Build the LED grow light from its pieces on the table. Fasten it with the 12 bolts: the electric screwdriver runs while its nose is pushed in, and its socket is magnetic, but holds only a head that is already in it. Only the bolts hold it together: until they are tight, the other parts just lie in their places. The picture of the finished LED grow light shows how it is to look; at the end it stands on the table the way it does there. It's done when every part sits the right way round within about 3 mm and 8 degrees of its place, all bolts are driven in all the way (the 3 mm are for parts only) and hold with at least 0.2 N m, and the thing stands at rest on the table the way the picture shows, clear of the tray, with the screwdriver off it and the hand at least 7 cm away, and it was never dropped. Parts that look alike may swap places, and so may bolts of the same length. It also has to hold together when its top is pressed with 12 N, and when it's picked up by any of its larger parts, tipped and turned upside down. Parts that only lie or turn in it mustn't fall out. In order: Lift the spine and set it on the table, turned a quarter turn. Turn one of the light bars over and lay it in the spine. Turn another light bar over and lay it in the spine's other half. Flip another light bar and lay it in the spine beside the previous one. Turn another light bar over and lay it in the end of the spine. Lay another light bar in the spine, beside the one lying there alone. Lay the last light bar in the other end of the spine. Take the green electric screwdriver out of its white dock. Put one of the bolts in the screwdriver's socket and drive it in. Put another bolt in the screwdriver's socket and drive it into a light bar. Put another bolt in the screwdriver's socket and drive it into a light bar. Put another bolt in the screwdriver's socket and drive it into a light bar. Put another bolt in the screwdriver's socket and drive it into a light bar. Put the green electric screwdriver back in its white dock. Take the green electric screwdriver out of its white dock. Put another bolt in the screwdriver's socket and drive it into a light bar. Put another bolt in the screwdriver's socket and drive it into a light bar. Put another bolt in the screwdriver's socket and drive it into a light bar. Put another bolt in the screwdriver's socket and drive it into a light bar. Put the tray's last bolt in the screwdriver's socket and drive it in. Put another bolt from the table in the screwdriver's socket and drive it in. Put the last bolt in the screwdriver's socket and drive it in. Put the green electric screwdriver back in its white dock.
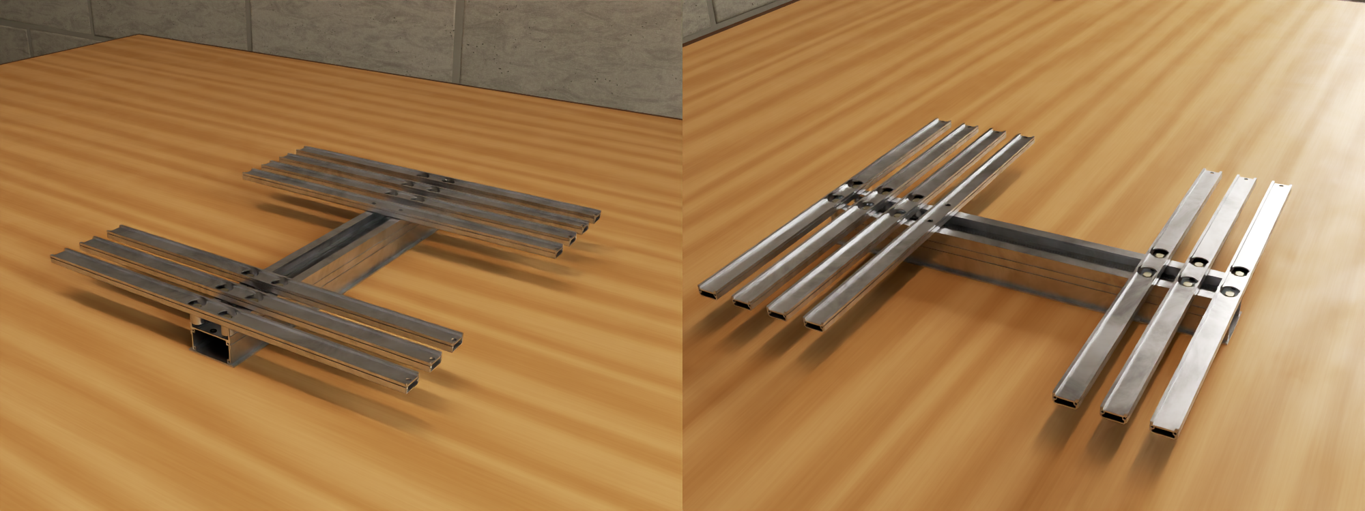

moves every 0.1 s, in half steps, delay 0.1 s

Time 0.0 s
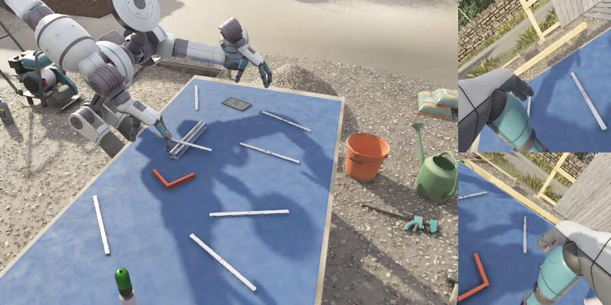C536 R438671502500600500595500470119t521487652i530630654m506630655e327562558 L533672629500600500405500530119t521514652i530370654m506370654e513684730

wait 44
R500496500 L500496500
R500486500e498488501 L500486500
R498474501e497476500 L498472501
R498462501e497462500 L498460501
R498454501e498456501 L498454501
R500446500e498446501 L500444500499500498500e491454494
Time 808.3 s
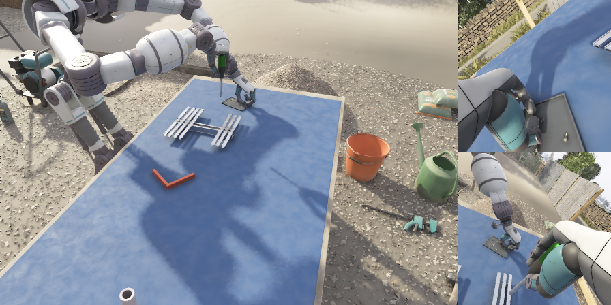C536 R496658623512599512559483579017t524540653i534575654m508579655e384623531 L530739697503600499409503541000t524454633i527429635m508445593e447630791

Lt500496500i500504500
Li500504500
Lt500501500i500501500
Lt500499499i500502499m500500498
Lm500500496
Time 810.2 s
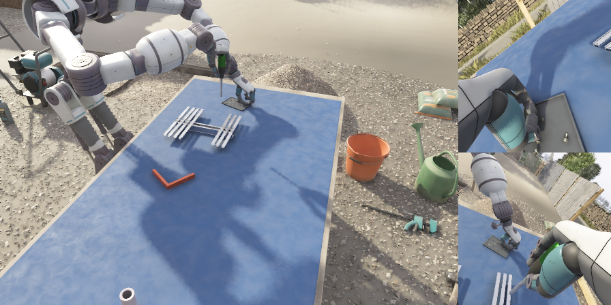C536 R496658623512599512559483579017t524540653i534574654m508580655e384623531 L530739697503600499409503541000t524450632i528435634m509445584e447630791

L500498500m500500496
L500494500m500499497
L500492500m500499498
L500492500
L497492500m500500499
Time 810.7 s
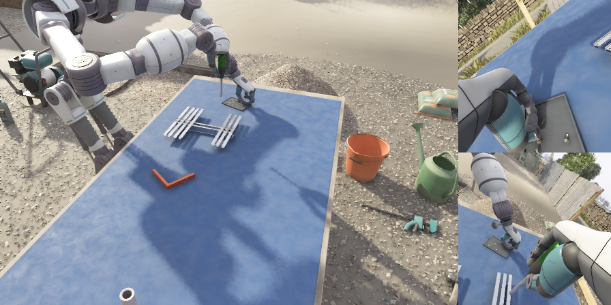C536 R496658623512599512559483579017t524540653i534574654m508580655e384623531 L530738697503600499409503541000t524450632i528435634m509444579e447629792

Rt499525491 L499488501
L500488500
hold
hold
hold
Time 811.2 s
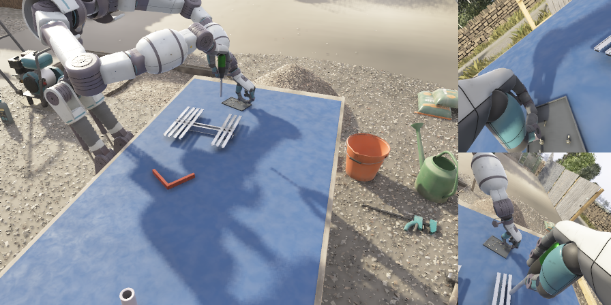C536 R496658623512599512559483579017t524540653i534574654m508580655e384623531 L530736697503600499409503541000t524450632i528435634m509444579e447628792

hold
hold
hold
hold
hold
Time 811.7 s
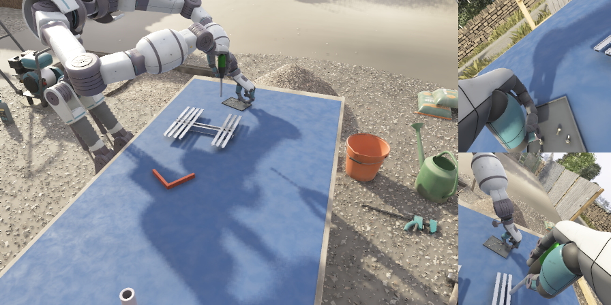C536 R496658623512599512559483579017t524540653i534574654m508580655e384623531 L530736697503600499409503541000t524450632i528435634m509444579e447628792

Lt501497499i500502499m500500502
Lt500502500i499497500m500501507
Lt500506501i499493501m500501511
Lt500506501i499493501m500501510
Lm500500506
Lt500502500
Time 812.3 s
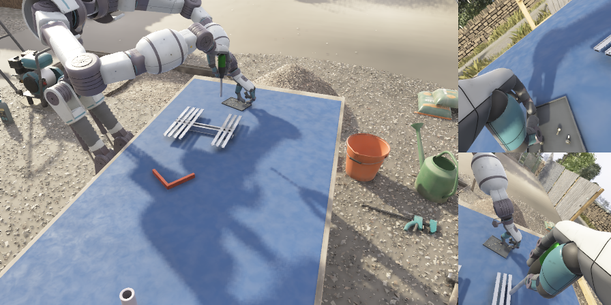C536 R496658623512599512559483579017t524540653i534574654m508580655e384623531 L530736697503600499409503541000t524456633i527427635m509446591e447628792

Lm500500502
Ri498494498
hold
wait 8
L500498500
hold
